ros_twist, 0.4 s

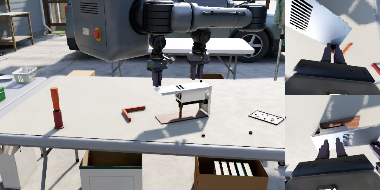R 429 -64 228, 5 13 -99, -95 31 0, 24. L 289 65 190, 0 1 -100, -100 0 0, 14. Base. Camera -580 -964 642, 56 75 -36, 79 -61 -2

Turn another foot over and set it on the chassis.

right_twist: {linear: {x: 0.003, y: -0.034, z: -0.014}, angular: {x: -0.27, y: 0.10, z: -0.08}}
right_gripper: {position: 0.024}
left_twist: {linear: {x: 0.000, y: 0.000, z: 0.000}, angular: {x: 0.00, y: 0.00, z: 0.00}}
left_gripper: {position: 0.000}
cmd_vel: {linear: {x: 0.000, y: 0.000}, angular: {z: 0.000}}
